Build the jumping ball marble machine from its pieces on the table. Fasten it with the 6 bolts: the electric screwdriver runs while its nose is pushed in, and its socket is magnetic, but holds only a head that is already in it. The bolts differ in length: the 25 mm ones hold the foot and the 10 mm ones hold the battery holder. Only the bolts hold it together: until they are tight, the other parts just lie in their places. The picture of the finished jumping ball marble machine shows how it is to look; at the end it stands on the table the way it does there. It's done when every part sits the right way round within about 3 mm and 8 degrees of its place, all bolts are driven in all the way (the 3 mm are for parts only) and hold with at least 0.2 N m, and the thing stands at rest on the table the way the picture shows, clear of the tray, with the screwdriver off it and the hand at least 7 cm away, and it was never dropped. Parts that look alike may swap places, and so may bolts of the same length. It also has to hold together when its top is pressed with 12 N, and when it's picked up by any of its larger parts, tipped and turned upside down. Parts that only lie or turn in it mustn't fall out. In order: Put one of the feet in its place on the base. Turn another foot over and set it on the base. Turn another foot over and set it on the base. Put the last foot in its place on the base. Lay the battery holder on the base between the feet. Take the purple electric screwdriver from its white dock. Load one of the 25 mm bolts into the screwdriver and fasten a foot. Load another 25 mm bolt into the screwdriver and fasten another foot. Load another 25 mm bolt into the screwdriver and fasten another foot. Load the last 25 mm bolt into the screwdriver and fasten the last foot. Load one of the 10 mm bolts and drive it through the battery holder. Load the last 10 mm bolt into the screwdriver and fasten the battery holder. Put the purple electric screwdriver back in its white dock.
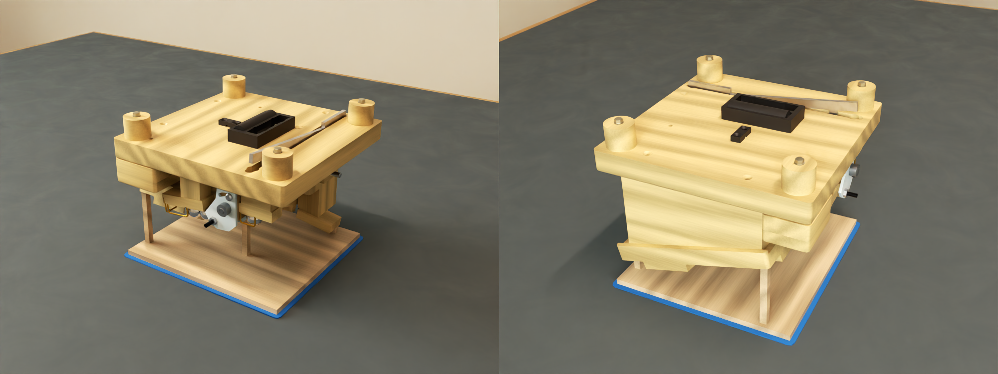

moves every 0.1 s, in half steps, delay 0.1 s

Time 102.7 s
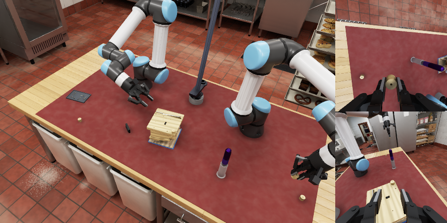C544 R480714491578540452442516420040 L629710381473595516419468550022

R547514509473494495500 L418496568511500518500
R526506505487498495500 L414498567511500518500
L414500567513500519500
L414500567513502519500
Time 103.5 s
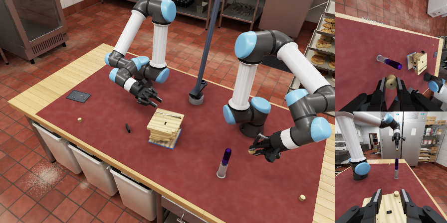C544 R490717493582526449447501415040 L593709410450581531431441543022

L417496570513500519500
L416500567513500519500
L418502566511500518500
L418500566511500518500
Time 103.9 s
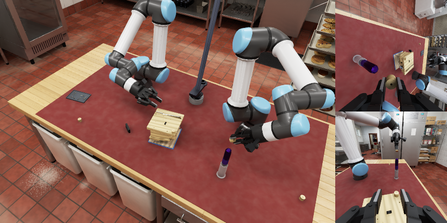C544 R490717493582526449447501415040 L575709425441571537439430538022

L417498570511498518500
L417498570511498518500
L418500568511500518500
L420500568511500518500
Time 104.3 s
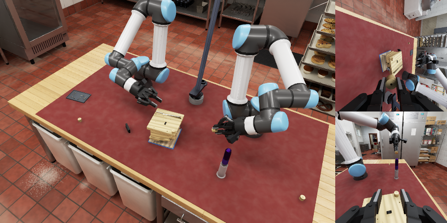C544 R490717493582526449447501415040 L557708439432560542449420532022

L418498568511498518500
L418498566509498516500
L418498566509500516500
L420498566509498516500
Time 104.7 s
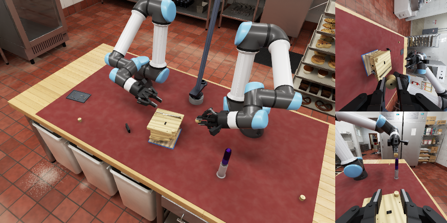C544 R490717493582526449447501415040 L539708454426549546459413526022

L418498566508498514500
L418498568508498514500
L420498568508498514500
L422500568508498514500
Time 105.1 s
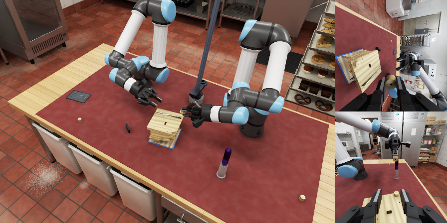C544 R490717493582526449447501415040 L521708468422539549467408521022

L424508565508498514500
L436526559506498511500
L450544549506498511500
L472550531506500509500
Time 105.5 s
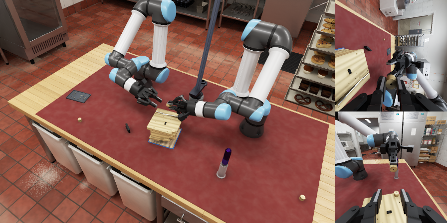C544 R490717493582526449447501415040 L505710481419532550473405517022

L489548514505500507500
L498530502503500505500
hold
hold
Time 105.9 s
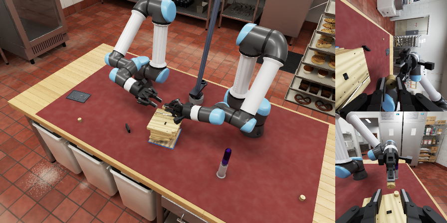C544 R490717493582526449447501415040 L502719485418526550478403514022

hold
L500500500
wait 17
R502502498
R512506492
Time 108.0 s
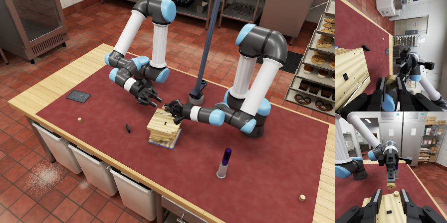C544 R490717493582526449447501415040 L502719485418526551478403514022

R519508487
R521506486
R520506490
R516506493
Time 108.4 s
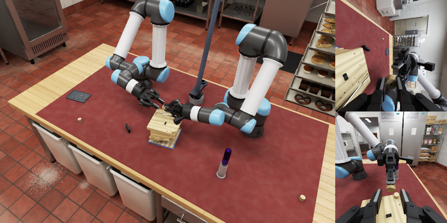C544 R493718490582526449447501415040 L502719485418526551478403514022

R514504492
R512504492
R511504494
hold
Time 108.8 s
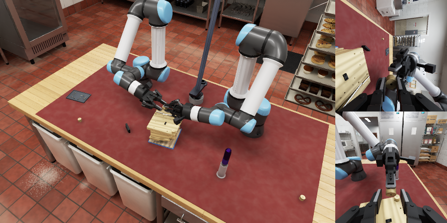C544 R496719488582526449447501415040 L502719485418526551478403514022

hold
R500500500
hold
hold
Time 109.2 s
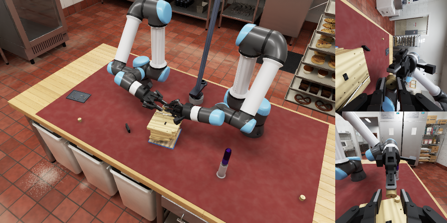C544 R497720488582526449447501415040 L502719485418526551478403514022

R500500500500500500469
hold
hold
hold
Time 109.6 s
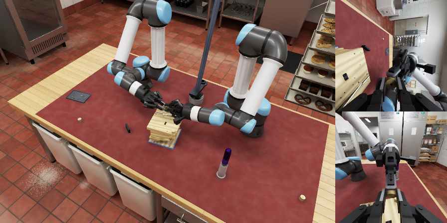C544 R497720488582526449447501415022 L502719485418526551478403514022

hold
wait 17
L500500500500500500519
hold
hold
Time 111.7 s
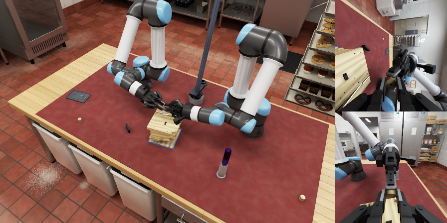C544 R497720488582526449447501415022 L502719485418526551478403514041

hold
hold
hold
L503498496
L521494486
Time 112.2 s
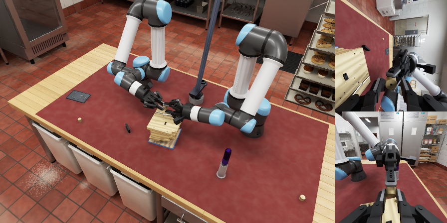C544 R497720488582526449447501415022 L502719485418526551478403514041

R496500499502500500500 L541490475498500498500
R486504499513502509500 L559492467497500495500
R475510501524504515500 L568500462495500493500
R473516501536506523500 L577506458492500488500
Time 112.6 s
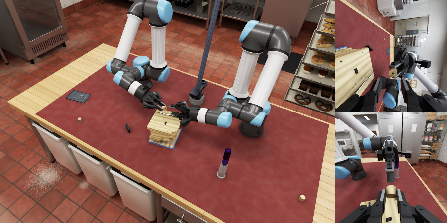C544 R495720488581532450447504416022 L512718479418527550477404515041

R476520497547508529500 L586510454490500486500
R479518494550512534500 L589514450491502484500
R479518494550512536500 L589518452491502482500
R481516492550514536500 L591520452491502482500
